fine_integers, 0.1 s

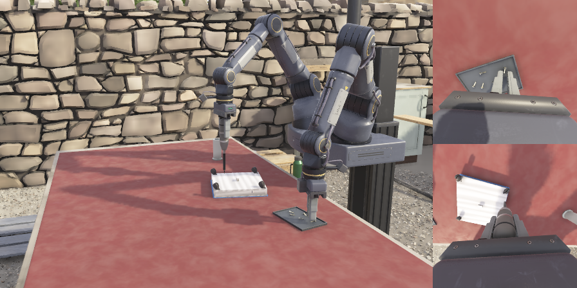R 498 -44 192, 1 0 -100, 10 -99 0, 36. L 379 434 28, 1 -1 -100, 23 97 -1, 9. Base. Camera 980 1454 531, -28 -93 -24, -96 29 -2
49817,-4362,19226,-31339,-1635,-182,3581,37879,43406,2846,3586,31142,-112,941,0,0,0

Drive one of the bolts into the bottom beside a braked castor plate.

49816,-4375,19179,-31337,-1633,-191,0,37891,43417,2841,3584,31140,-108,970,-2,-12,-2
